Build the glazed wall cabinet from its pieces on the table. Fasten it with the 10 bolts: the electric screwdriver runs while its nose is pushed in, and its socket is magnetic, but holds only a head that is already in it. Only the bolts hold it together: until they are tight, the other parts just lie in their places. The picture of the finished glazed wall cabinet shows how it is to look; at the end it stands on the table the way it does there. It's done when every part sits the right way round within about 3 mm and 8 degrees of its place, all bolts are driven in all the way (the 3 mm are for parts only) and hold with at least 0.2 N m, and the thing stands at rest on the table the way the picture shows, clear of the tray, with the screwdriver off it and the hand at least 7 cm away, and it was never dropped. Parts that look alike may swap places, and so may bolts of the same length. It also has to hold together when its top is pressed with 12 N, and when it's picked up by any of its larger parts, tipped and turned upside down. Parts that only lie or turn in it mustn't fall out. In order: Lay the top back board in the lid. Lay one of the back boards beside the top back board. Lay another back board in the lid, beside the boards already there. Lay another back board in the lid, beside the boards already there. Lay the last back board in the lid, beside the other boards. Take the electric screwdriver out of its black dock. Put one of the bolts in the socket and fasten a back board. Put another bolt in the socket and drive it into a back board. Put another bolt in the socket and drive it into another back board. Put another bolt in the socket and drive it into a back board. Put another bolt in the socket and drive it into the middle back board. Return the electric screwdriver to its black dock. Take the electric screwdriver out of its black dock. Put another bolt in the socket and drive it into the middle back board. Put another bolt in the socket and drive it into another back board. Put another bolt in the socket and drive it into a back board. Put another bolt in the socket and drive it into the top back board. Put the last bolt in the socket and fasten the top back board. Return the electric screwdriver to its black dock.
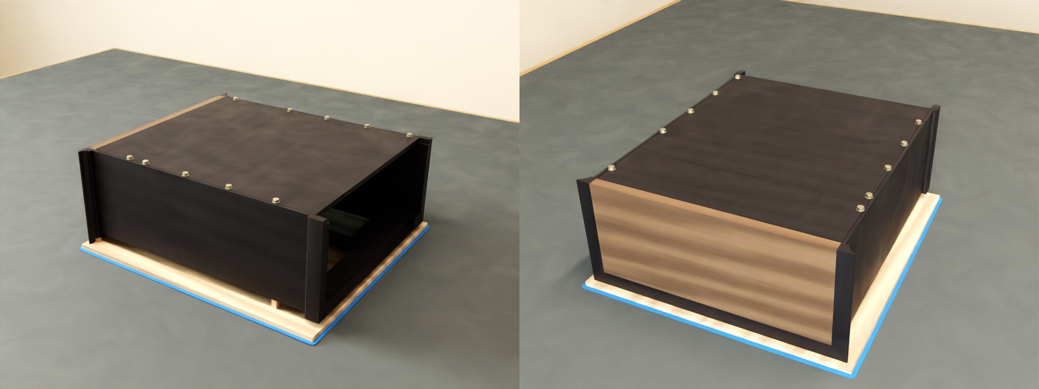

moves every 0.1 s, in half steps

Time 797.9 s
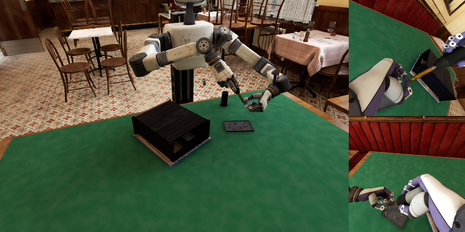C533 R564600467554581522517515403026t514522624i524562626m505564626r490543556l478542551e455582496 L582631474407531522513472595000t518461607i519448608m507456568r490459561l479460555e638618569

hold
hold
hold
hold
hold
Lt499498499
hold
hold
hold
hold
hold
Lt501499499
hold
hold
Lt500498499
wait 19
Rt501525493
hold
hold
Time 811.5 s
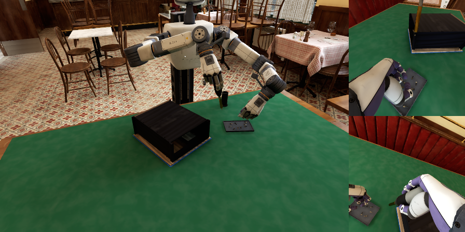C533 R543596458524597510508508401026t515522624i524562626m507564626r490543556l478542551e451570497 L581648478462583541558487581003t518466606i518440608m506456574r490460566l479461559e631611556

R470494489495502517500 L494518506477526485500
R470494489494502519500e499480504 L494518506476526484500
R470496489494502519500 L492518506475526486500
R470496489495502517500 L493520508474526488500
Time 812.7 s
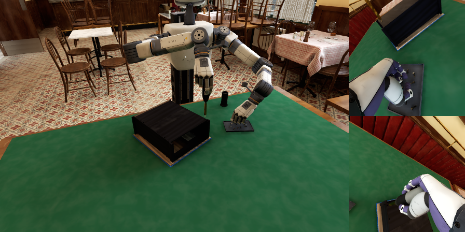C533 R531599453502600503504503400026t515522624i524562626m507564626r490543556l478542551e450567498 L579663480492599513585500553003t518466606i518440608m506456574r490460566l479461559e633616561

hold
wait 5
Ri498489496
hold
hold
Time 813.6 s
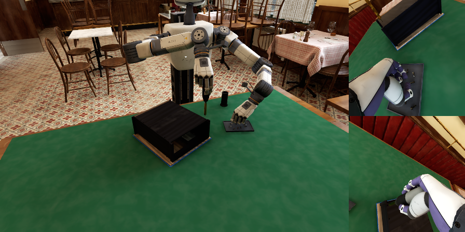C533 R531599453502600503504503400026t515522624i524562626m507564626r490543556l478542551e449567498 L579663480492599513585500553003t518466606i518440608m506456574r490460566l479461559e633616561

hold
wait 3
Rm498487494
hold
hold
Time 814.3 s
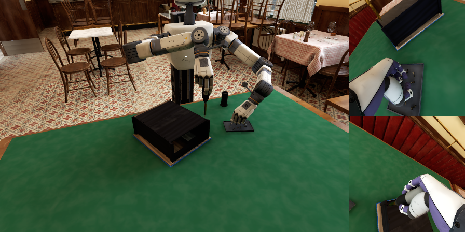C533 R531599454502600503504503400026t515522624i524562626m505564626r490543556l478542551e449567498 L579663480492599513585500553003t518466606i518440608m506456574r490460566l479461559e633616561

hold
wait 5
Rt502525493
Rm500488495
hold
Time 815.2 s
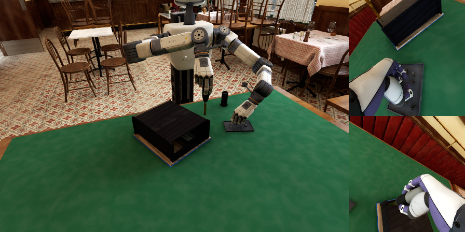C533 R531599454502600503504503400026t515522624i524562626m505564626r490543556l478542551e449567498 L579663480492599513585500553003t518466606i518440608m506456574r490460566l479461559e633616561

Rt501525493
hold
hold
hold
hold
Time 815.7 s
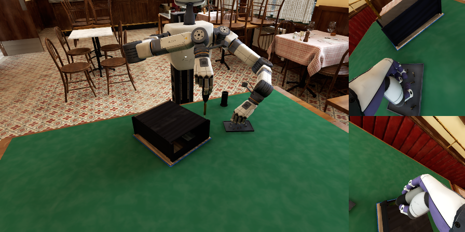C533 R531599453502600503504503400026t514522624i524562626m505564626r490543556l478542551e449567498 L579663480492599513585500553003t518466606i518440608m506456574r490460566l479461559e633616561

R500498500
R502502501
R504508501
R503512503
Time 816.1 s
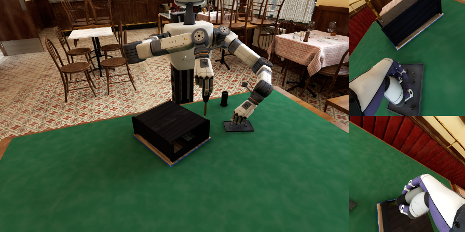C533 R531600454502600503504503400026t514522624i524562626m505564626r490543556l478542551e450567498 L579663480492599513585500553003t518466606i518440608m506456574r490460566l479461559e633616561

R503510503
R502508501
hold
R500502500
